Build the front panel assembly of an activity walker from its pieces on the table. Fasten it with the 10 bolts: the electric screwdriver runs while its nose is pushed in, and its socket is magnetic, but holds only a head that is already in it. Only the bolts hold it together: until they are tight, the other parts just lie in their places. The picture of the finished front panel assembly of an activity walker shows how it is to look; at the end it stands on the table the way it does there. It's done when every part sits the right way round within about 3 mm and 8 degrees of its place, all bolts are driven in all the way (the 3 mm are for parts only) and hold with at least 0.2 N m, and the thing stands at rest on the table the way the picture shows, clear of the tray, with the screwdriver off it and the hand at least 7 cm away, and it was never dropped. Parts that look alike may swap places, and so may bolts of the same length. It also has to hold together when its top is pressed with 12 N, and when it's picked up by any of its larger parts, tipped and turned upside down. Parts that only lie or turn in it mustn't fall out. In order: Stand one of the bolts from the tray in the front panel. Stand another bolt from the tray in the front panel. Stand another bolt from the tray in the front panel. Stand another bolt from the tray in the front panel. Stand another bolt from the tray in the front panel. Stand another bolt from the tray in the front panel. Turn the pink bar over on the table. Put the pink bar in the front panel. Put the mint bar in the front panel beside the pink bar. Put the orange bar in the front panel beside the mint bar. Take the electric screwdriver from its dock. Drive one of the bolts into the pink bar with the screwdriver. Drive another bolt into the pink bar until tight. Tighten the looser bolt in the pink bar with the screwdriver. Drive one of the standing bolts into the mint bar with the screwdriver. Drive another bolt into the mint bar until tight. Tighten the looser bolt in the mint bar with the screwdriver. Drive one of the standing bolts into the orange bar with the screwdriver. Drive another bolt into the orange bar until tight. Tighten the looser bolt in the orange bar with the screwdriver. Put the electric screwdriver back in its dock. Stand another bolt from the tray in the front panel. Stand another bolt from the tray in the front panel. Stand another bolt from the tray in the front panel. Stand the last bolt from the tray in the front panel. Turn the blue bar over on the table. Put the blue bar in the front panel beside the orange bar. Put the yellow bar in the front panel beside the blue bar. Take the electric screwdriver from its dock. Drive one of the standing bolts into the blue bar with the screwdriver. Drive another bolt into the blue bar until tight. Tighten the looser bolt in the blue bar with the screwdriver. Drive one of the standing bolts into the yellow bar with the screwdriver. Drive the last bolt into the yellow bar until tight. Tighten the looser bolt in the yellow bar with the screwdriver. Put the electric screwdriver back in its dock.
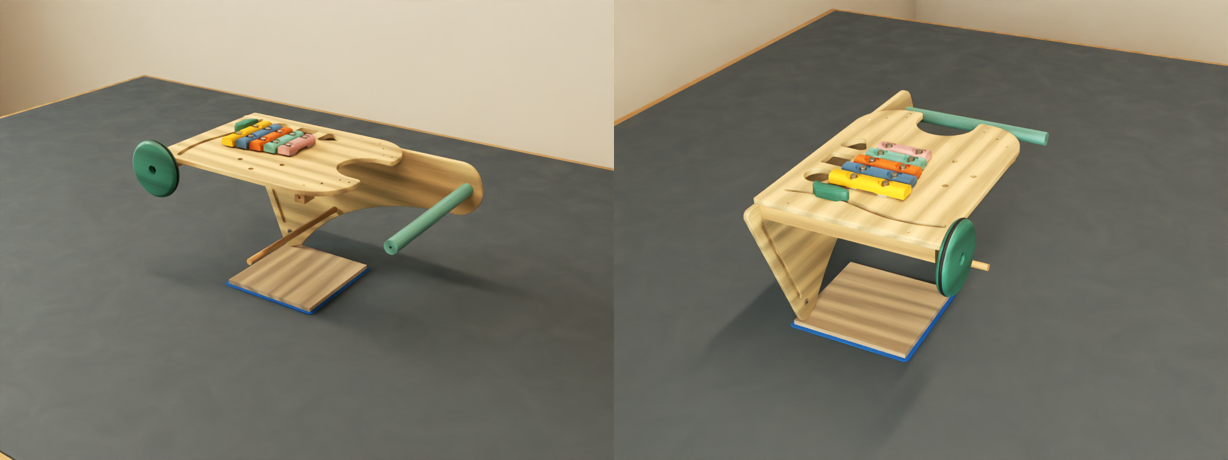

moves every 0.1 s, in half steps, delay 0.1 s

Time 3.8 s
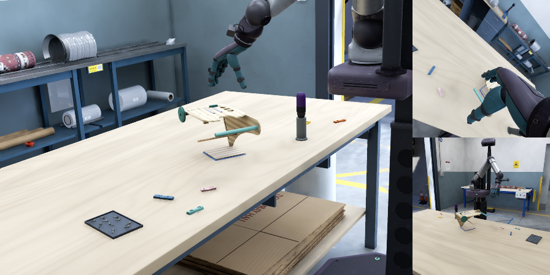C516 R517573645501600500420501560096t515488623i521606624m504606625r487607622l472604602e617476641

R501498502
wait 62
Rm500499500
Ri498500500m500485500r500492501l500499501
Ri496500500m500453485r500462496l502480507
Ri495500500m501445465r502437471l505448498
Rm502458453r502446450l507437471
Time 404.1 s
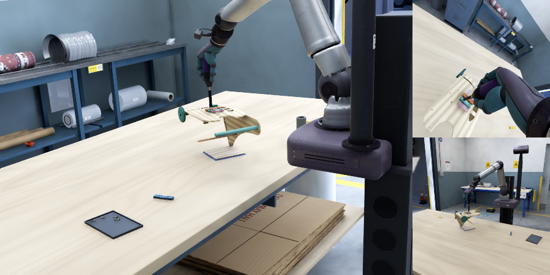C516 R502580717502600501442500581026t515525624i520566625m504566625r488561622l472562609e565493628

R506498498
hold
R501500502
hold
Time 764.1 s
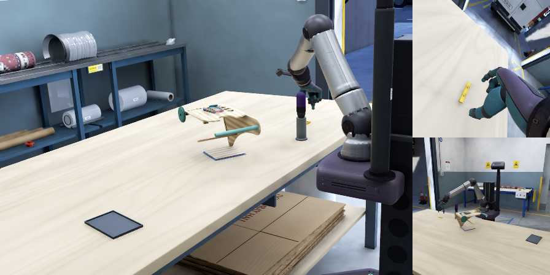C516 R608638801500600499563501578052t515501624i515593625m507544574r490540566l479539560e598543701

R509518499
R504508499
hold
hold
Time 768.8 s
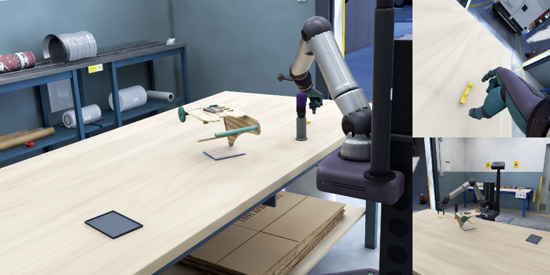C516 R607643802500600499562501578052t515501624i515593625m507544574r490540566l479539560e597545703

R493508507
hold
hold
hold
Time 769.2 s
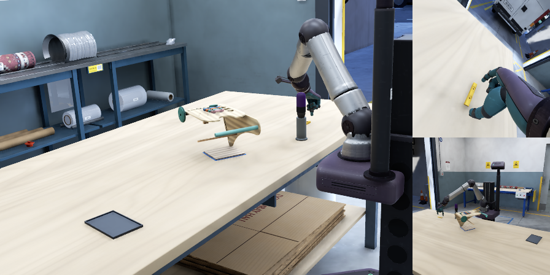C516 R606644803500600500562500578052t515501624i515593625m507544574r490540566l479539560e596546704

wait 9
R500502500
R498506501
R499510503
R498512504
R498512504498500501500
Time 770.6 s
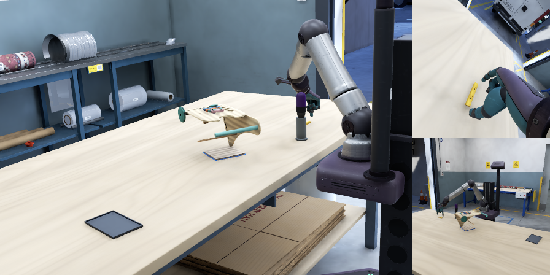C516 R606645804500600500562500578052t515501624i515593625m507544574r490540566l479539560e595546705

R498512504
R498512504
R499512503
R499510503
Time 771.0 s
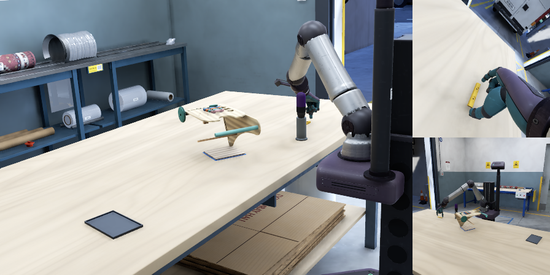C516 R606647805499600499562501578052t515501624i515593625m507544574r490540566l479539560e595548707

R501508502
R500506500
R502504499
R502504499
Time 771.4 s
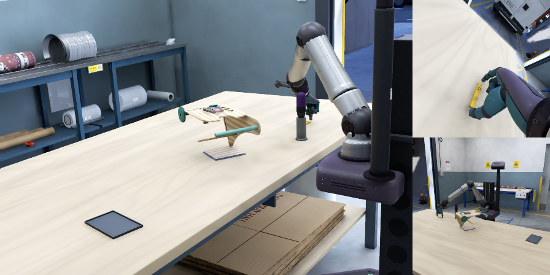C516 R605649805499600499562501578052t515501624i515593625m507544574r490540566l479539560e594549708

R502504499
R502504499
R501504497
R501506497
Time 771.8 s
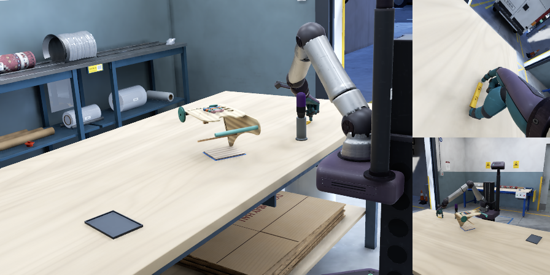C516 R606650805499600499562501578052t515501624i515593625m507544574r490540566l479539560e594549708

R499506498
hold
hold
R502500499
Rt499501500i500498500
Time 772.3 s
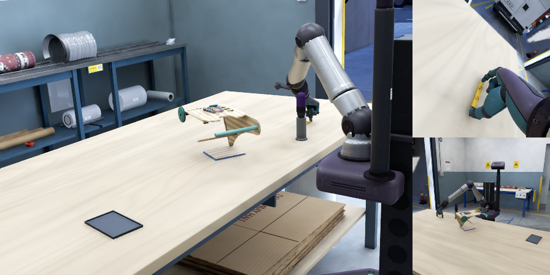C516 R605651805500600499562501578052t515501624i515593625m507544574r490540566l479539560e593550708

hold
Rt500502500i500496499
R502502499t500504500i500497501
R501504497t501509500i501493501m500500498r500501498l500500498
R502498499t501510499i501491501m500500497r500500497l500500497
Rt501508499m500500497l501500497
Ri500491500m500500497r500500497l501500497
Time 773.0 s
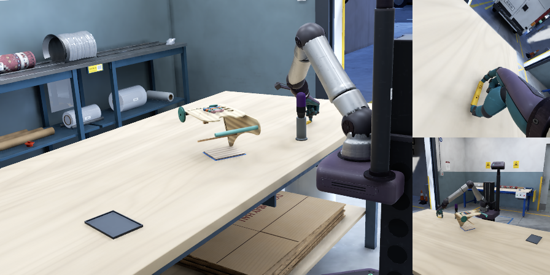C516 R606651805500600499562501578043t516508624i515589625m507544572r490540564l479539557e593550708

R501500497m500500497r500500497
Rt499505500m500500497l500500498
Rt499506500m500500497r500500497l500500498
Rm500500497l500500498
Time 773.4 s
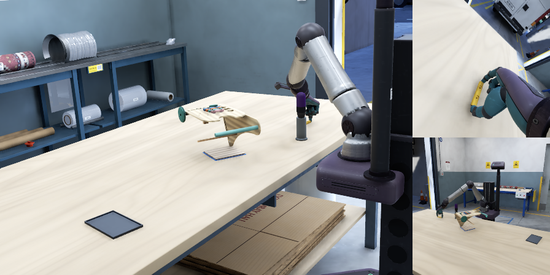C516 R606651805500600499562501578044t515507623i515588625m507544569r490540561l479539555e593550708

Rm500500497r500501497l500501498
Rt501506500m500500497l500501498
R501496497m500500497r500501498
R501490497m500501498r500501498l500501499
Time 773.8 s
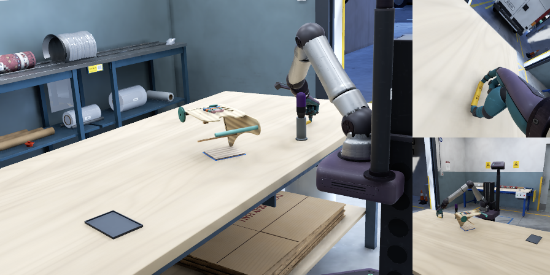C516 R606651805500600499562501578044t515507623i515588625m507544565r490541558l479540552e593550708

R501480497m500501498l500501499
R502470499r500501499
R502470499r500502499l500501499
hold
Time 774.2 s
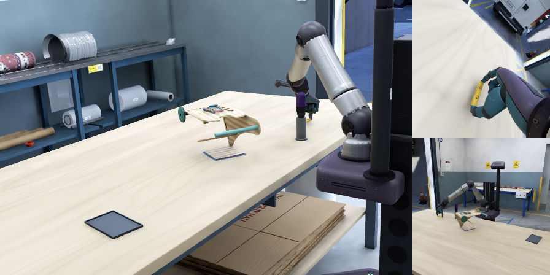C516 R606648805499600499562501578044t515507623i515588625m507545563r490542556l478541551e594548707

hold
Rt500507500
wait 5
R497490495500496500500
R486468490500490500500
R471442478500478500500i501493501
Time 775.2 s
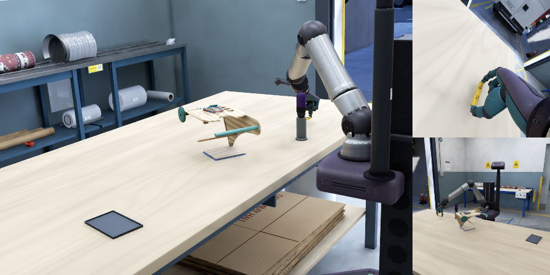C516 R605646805499600499562501579044t515507623i515588625m507545563r490543556l478542551e595547706

R457420464500462500500
R445410453500448500500t499506500
R436404446500440500500
R432404444500438500500
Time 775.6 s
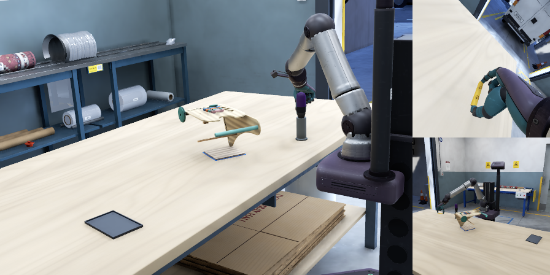C516 R599634800500600499545501589044t515507623i515588626m507545563r490543556l478542551e600540697

R430402445500438500500t500507500
R431402447501438502500t501507500
R431404450501438502500
R431404450500438500500
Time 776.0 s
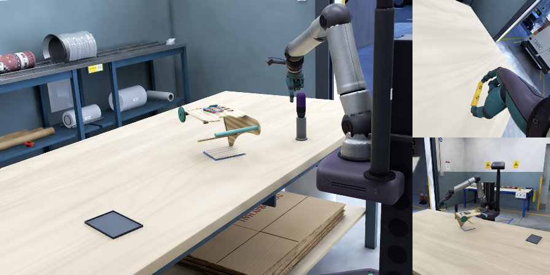C516 R585616790500600499505501600044t514507623i515588626m507545562r490543556l478542551e613532682

R431404450498438501500
R431402447498438501500
R431402447498438501500t501507500
R431402447500438500500
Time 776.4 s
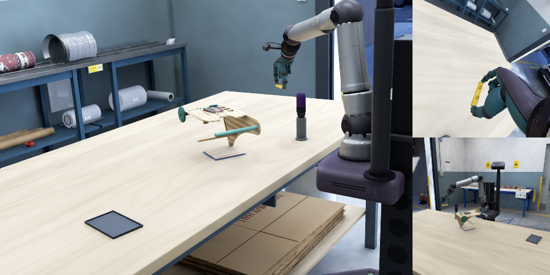C516 R574602782500600499473501596044t515507623i515588626m507545562r490543556l478542551e617530677

R430404448500438500500
R424412447498438501500
R419428443498438501500
R412450439498438501500
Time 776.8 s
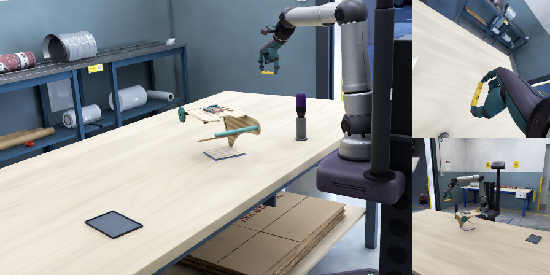C516 R562585773501600499440501580044t515507624i515588626m507545562r490543556l478542551e619530674

R405482433498438501500
R401508429498438501500
R401532429498438501500
R402542428501438502500
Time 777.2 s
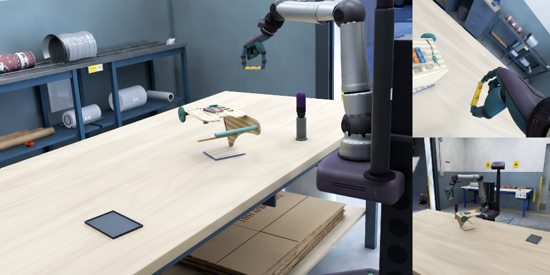C516 R543580761501600499413501548044t515507624i515588626m507545562r490543556l478542551e617531677

R405548429501438502500t501507500i500494500
R406548426499438503500
R410550425498440501500
R410552425498440501500
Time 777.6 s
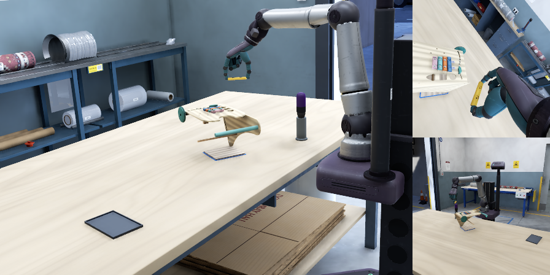C516 R528588750501600500402501518044t515507624i515588626m507545562r490543556l478542551e614532682

R409550428500440500500
R412548431500442500500
R422544439500448500500
R435540449498458501500
